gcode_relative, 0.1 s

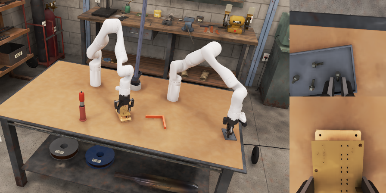R 423 31 53, -1 0 -100, -56 83 0, 67. L 417 754 28, 0 0 -100, 100 7 0, 10. Camera 1915 461 1125, -84 -16 -52, -23 97 8

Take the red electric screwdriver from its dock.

T1 G91 G1 X0.0 Y1.2 Z-0.4 A0.0 B0.0 C0.0 S57.2
T2 G91 G1 X0.0 Y0.0 Z0.0 A0.0 B0.0 C0.0 S9.8
